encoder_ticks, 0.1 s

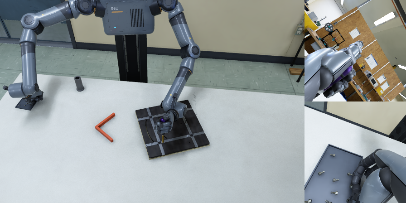R joints 29 80 -61 80 97 -90 -145, 347 -571 6, -3 -23 -97, -88 47 -8, 0, tips 17 39 107, 24 50 109, 6 44 68, -13 42 60. L joints 29 30 -48 67 37 37 96, 692 87 183, 25 -94 22, -93 -30 -20, 0, tips 70 -93 79, 25 -47 84, 6 -37 74, -13 -38 73. Torso joints 658. Base. Camera 1411 43 1087, -69 5 -73, 7 100 0
2381,2962,1354,2958,3155,1027,398,0,17,39,107,24,50,109,6,44,68,-13,42,60,2382,2391,1504,2808,2472,2467,3143,0,70,-93,79,25,-47,84,6,-37,74,-13,-38,73,658,0,0,2048

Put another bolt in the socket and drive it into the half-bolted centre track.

2382,2979,1361,2980,3167,1020,425,0,18,43,106,24,46,107,6,45,68,-13,42,60,2375,2392,1508,2815,2476,2461,3144,0,67,-95,79,25,-46,81,6,-38,70,-13,-38,69,658,0,0,2048
